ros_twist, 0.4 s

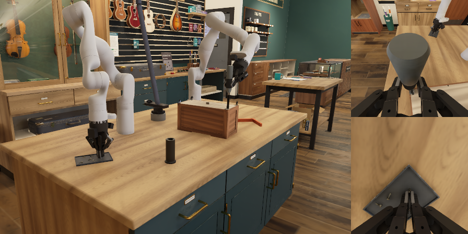R 270 -651 28, 0 0 -100, 94 33 0, 3. L 550 -52 296, 0 -77 -64, -100 0 0, 30. Camera 1226 -1304 464, -62 75 -24, 77 64 1

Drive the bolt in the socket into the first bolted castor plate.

right_twist: {linear: {x: 0.010, y: 0.018, z: 0.065}, angular: {x: 0.07, y: 0.00, z: -0.02}}
right_gripper: {position: 0.003}
left_twist: {linear: {x: 0.003, y: 0.003, z: -0.008}, angular: {x: 0.00, y: 0.00, z: 0.00}}
left_gripper: {position: 0.000}
